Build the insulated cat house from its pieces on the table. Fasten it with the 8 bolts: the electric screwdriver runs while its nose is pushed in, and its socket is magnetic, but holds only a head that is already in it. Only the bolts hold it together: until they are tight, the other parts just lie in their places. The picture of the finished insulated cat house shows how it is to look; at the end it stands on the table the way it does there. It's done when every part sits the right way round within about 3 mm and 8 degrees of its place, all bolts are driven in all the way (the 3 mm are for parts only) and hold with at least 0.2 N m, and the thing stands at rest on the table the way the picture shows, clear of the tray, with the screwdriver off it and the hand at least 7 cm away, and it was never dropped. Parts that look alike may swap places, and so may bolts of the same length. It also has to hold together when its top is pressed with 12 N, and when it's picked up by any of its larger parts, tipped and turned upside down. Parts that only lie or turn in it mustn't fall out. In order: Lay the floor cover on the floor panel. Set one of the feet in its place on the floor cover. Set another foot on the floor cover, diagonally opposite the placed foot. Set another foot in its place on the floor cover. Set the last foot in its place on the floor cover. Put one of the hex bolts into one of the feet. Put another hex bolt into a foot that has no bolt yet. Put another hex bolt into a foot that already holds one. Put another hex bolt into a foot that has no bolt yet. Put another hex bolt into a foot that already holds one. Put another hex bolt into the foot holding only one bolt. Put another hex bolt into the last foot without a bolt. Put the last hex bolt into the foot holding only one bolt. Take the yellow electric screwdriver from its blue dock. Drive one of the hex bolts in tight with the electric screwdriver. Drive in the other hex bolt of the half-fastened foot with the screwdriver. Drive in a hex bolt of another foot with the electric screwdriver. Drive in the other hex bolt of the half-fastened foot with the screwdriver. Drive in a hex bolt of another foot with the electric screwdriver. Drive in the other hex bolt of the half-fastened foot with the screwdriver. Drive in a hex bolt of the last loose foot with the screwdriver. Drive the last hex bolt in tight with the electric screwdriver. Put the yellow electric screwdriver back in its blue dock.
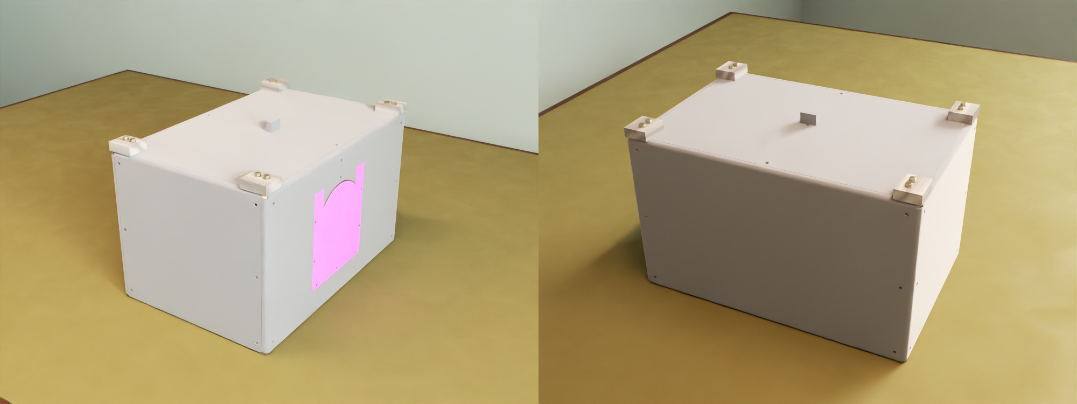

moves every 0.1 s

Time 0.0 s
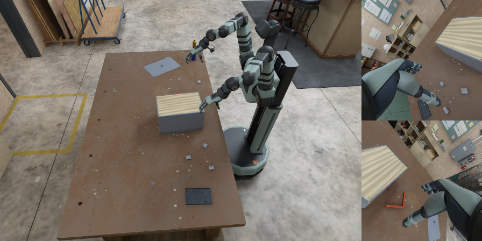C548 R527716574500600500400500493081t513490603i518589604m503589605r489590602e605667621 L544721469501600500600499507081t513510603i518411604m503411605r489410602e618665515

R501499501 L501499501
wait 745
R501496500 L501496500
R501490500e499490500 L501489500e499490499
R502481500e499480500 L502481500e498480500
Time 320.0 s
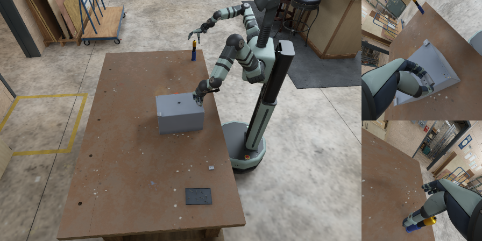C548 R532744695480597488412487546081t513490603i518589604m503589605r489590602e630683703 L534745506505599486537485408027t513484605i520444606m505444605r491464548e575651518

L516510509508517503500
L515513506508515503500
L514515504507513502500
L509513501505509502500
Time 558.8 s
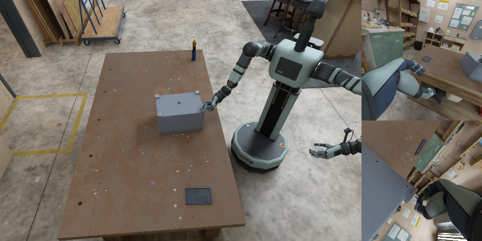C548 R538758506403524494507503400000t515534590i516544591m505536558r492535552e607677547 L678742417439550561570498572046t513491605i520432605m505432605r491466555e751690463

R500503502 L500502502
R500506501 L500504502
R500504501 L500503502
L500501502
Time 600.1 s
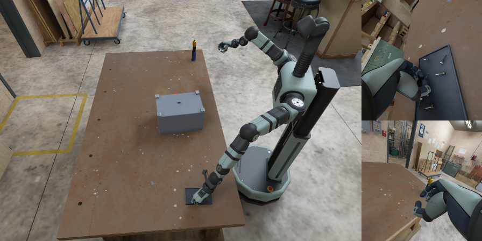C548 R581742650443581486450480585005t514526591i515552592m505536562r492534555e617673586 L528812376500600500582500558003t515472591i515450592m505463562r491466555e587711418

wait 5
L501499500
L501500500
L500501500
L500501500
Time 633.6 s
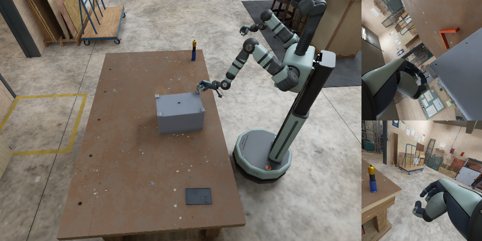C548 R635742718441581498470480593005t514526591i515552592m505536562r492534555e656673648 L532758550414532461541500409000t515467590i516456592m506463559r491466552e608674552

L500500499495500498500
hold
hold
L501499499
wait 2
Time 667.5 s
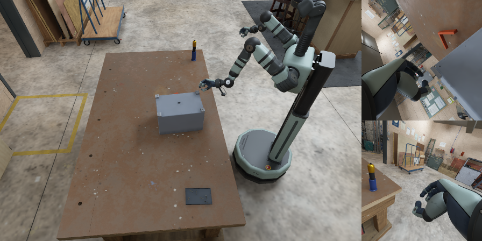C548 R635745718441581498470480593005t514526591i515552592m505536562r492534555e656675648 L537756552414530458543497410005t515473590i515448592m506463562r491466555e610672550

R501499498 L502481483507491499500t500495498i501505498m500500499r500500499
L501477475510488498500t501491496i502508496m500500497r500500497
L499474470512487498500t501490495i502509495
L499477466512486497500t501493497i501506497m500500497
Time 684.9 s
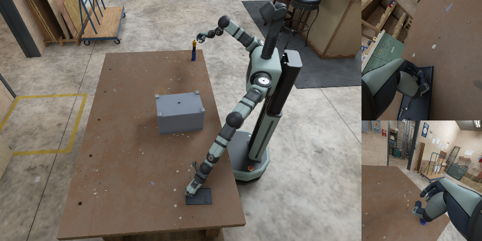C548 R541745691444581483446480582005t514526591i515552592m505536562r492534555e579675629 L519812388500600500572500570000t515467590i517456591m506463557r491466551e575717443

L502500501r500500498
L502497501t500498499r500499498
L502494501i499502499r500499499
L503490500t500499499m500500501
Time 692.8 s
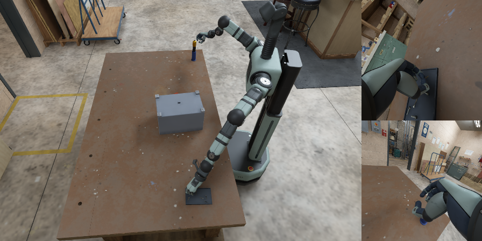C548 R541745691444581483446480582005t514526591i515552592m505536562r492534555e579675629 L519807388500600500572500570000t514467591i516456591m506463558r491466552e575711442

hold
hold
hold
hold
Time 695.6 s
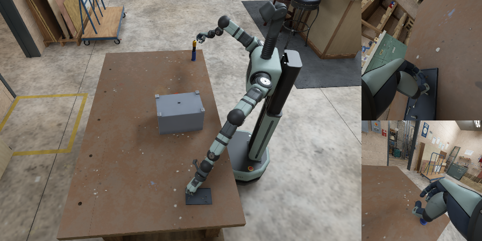C548 R541745691444581483446480582005t514526591i515552592m505536562r492534555e579675629 L519807388500600500572500570000t515467591i516456591m506463558r491466552e575711442

L501496501t500499499
L501494501499500500500
L500491502498501500500
L499489504497502499500
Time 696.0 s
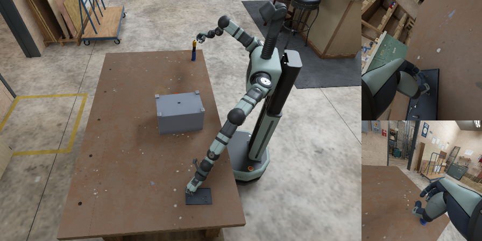C548 R541745691444581483446480582005t514526591i515552592m505536562r492534555e579675629 L519805388501600498572501570000t515467590i516456591m506463558r491466552e575709442

L498486505496502499500
L498485506495502499500
L498485507494502499500
L497486508494502499500
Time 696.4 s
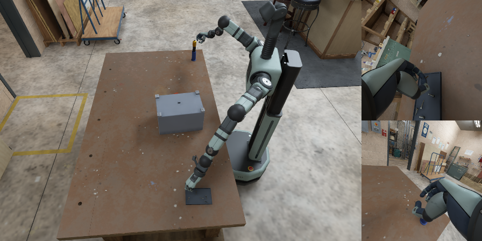C548 R541745691444581483446480582005t514526591i515552592m505536562r492534555e579675629 L518800390502600491574504567000t515467590i516456591m506463558r491466552e574703443

L497487509494503499500
L495487510493503499500
L495487511493503499500
L495486514492504499500
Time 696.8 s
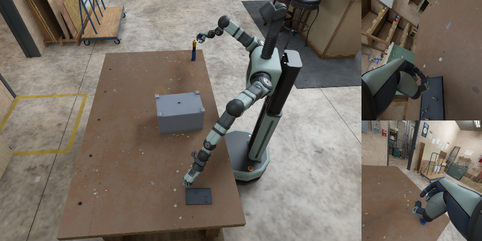C548 R541745691444581483446480582005t514526591i515552592m505536562r492534555e579675629 L516795394503598482577510563000t515467590i516456591m506463558r491466552e572697446

L495486516492504499500
L493485517491505498500
L492485517490505498500
L491485518490506498500
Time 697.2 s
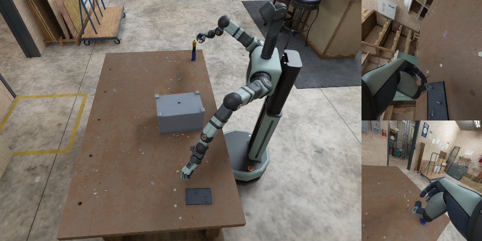C548 R541745691444581483446480582005t514526591i515552592m505536562r492534555e579675629 L512789400503595469581516556000t515467590i516456591m506463558r491466552e568691452

L490485522489506498500
L489484525488507498500
L489483527487508498500
L489483526486509498500
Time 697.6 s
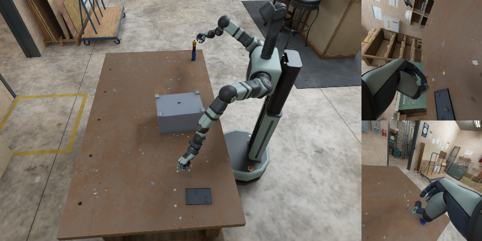C548 R541745691444581483446480582005t514526591i515552592m505536562r492534555e579675629 L508783409502588453587522544000t515467590i516456591m506463558r491466552e563686461

L490484524487508498500
L491486522489507498500
L493489517492505499500
L496492512495504499500
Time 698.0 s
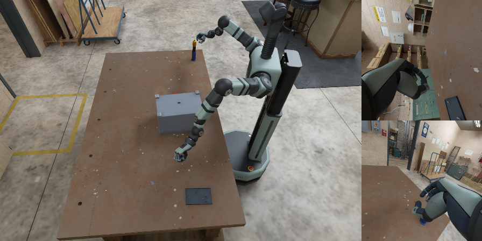C548 R541745691444581483446480582005t514526591i515552592m505536562r492534555e579675629 L504777417499580440591525532000t515467590i516456591m506463558r491466552e559683470

hold
hold
hold
hold
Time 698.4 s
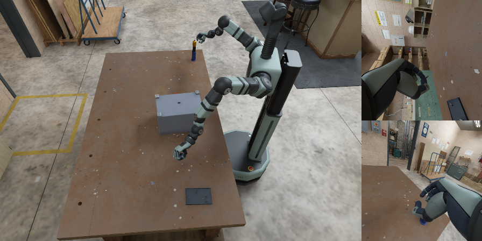C548 R541745691444581483446480582005t514526591i515552592m505536562r492534555e579675629 L503776419498579438592526529000t515467590i516456591m506463558r491466552e559683471

hold
L501499501
hold
B496497500
L501499500500500501500 B487489500
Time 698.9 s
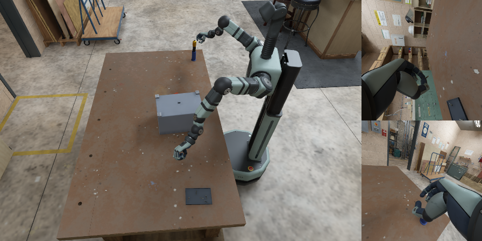C548 R541745691444581483446480582005t514526591i515552592m505536562r492534555e580675630 L503776419498579438592525529000t515467590i516456591m506463558r491466552e559683471

B477480500
B467472500
B459466500
B454462500
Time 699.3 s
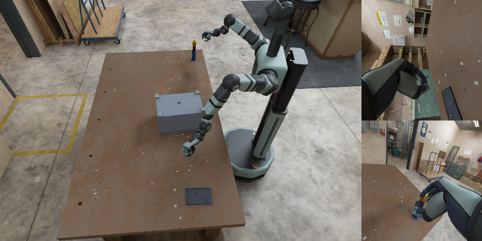C548 R553745698444581483446480582005t514526591i515552592m505536562r492534555e595675638 L515776426497579438592526529000t515467590i516456591m506463558r491466552e574682479

B451459500
B451459500
B454461500
B459466499
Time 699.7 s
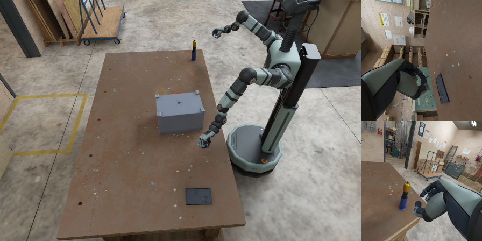C548 R579745712443581483446480582005t514526591i515552592m505536562r492534555e617675651 L541775440497579438592527529000t515467590i516456591m506463558r491466552e596683492

B466472499
B475480500
B486488500
hold
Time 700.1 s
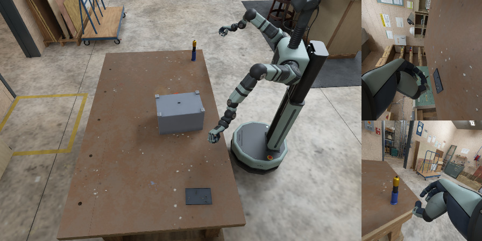C548 R592745720443580482446480582005t514526591i515552592m505536562r492534555e630675658 L554775448497578438592527529000t515467590i516456591m506463558r491466552e609683499

hold
hold
hold
hold
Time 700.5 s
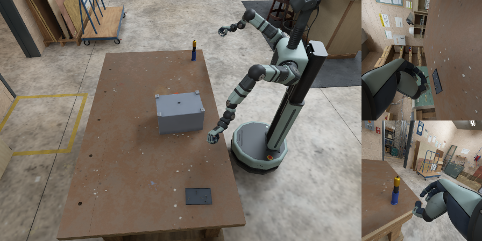C548 R590746719444581483446480582005t514526591i515552592m505536562r492534555e630675658 L552776447497579438592526529000t515467590i516456591m506463558r491466552e609683499

hold
hold
hold
hold
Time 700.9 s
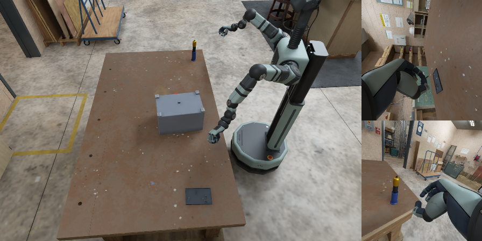C548 R591745720443581483446480582005t514526591i515552592m505536562r492534555e630675658 L553776448497579438592526529000t515467590i516456591m506463558r491466552e609683499

hold
hold
hold
hold
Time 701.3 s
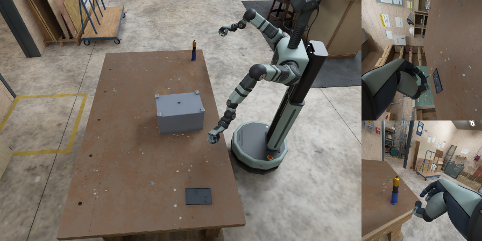C548 R591745720444581483446480582005t514526591i515552592m505536562r492534555e630675658 L553776448497579438592526529000t515467590i516456591m506463558r491466552e609683499

L500498504499501500500
L499496508497502499500
L496492515493505499500
L493488522490507499500
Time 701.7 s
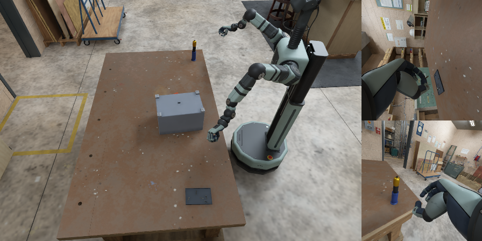C548 R591745719444581483446480582005t514526591i515552592m505536562r492534555e630675658 L552775449496577436593526526000t515467590i516456591m506463558r491466552e608682502

L491485530488509498500
L490483534486511497500
L490482537485512497500
L491483538485512498500
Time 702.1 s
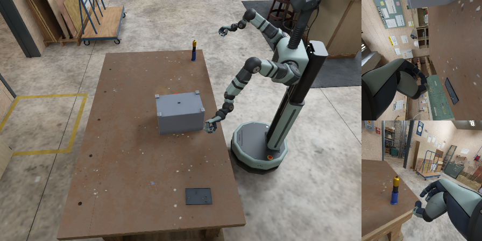C548 R591745720444581483446480582005t514526591i515552592m505536562r492534555e630675658 L548768462488564424596527508000t515467590i516456591m506463558r491466552e605681514

L491482539486513498500
L491480539486513497500
L491480539486513497500
L493482538486514497500
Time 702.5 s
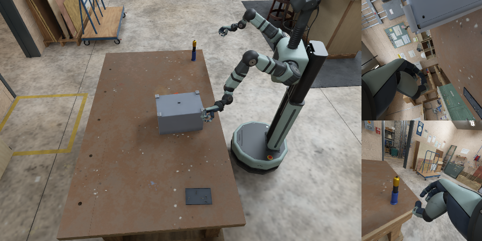C548 R591745720444581483446480582005t514526591i515552592m505536562r492534555e630675658 L543760478475548416596522485000t515467590i516456591m506463558r491466552e604679528

L494484537487514497500
L495485538487514497500
L496487537487514497500
L496490534488514497500
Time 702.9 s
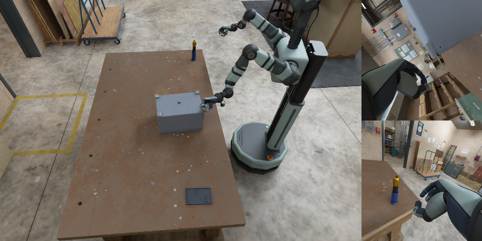C548 R591745720444581483446480582005t514526591i515552592m505536562r492534555e630675658 L539752496458531415591511459000t515467590i516456591m506463558r491466552e606676540

L497497529490513497500e504500516
L499503524491512497500
L501509516493509497500
L501511509496506498500
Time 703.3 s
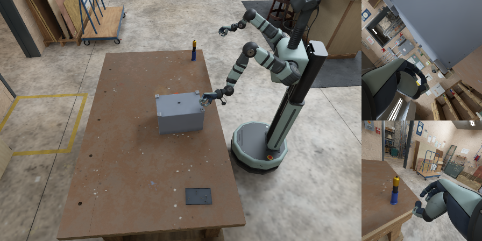C548 R591745720444581483446480582005t514526591i515552592m505536562r492534555e630675658 L538753507445522420583500444000t515467590i516456591m506463558r491466552e607677546

L500510503498503499500
L500507501
L501504500
hold
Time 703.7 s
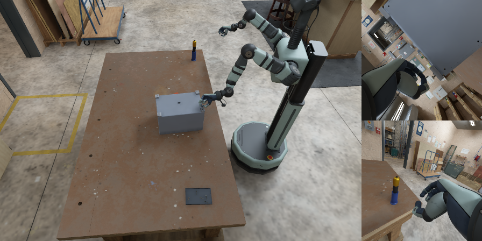C548 R591745720444581483446480582005t514526591i515552592m505536562r492534555e630675658 L537756508443521421581498441000t515467590i516456591m506463558r491466552e606680547

L501500499
hold
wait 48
L502502500501500499500
L503504501501500498500
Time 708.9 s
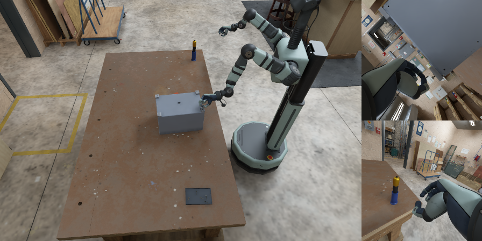C548 R591745720444581483446480582005t514526591i515552592m505536562r492534555e630675658 L537756508443522421581499441000t515467590i516456591m506463558r491466552e606680547

L503504501501500497500
L503504501501500497500
L502502500
hold
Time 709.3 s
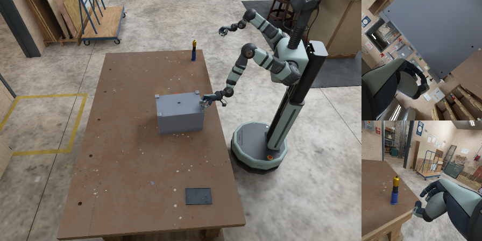C548 R591745720444581483446480582005t514526591i515552592m505536562r492534555e630675658 L538758509444525421581496441000t515467590i516456591m506463558r491466552e606680547

L501500499
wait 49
L501501499497500500500
L501501499495500501500
L501501500496500501500
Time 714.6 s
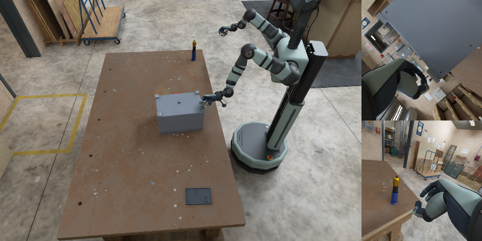C548 R591745720444581483446480582005t514526591i515552592m505536562r492534555e630675658 L538759509444522420581494442000t515467590i516456591m506463558r491466552e606681548

hold
hold
hold
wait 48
R501501499 L501502499
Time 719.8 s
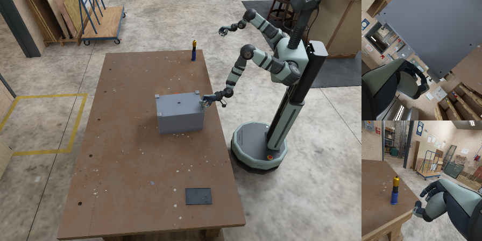C548 R591746720444581483446480582005t514526591i515552592m505536562r492534555e630675658 L538759509444520420581494442000t515467590i516456591m506463558r491466552e605682548

R501504499 L501504499
R501504499 L501504499
hold
hold
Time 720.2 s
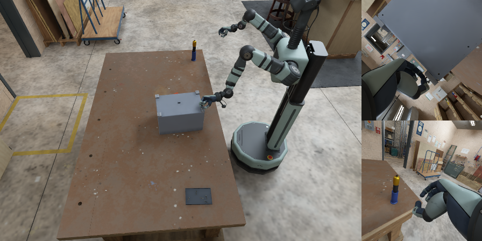C548 R591747720444581483446480582005t514526591i515552592m505536562r492534555e630676658 L538760509444521420581494442000t515467590i516456591m506463558r491466552e605684548

hold
hold
hold
hold
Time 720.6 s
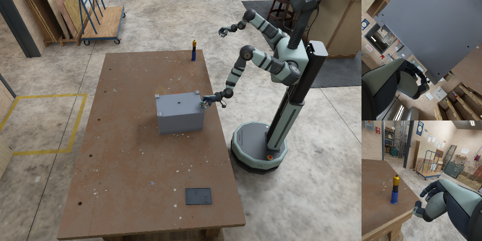C548 R591747720444581483446480582005t514526591i515552592m505536562r492534555e630676658 L538760509444521420581494442000t515467590i516456591m506463558r491466552e605684548

hold
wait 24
R501500499 L502501500
R501501499
L501502499
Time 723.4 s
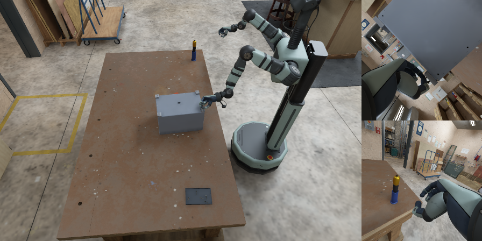C548 R591747720444581483446480582005t514526591i515552592m505536562r492534555e630676658 L538760509444520420581494442000t515467590i516456591m506463558r491466552e605684548

hold
L501500499
hold
hold
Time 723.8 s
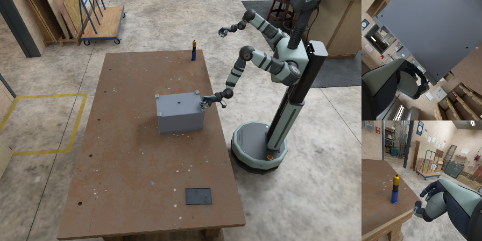C548 R591748720444581483446480582005t514526591i515552592m505536562r492534555e630676658 L538761509444520420581494442000t515467590i516456591m506463558r491466552e604684548

hold
hold
hold
Lt500499500i500501500
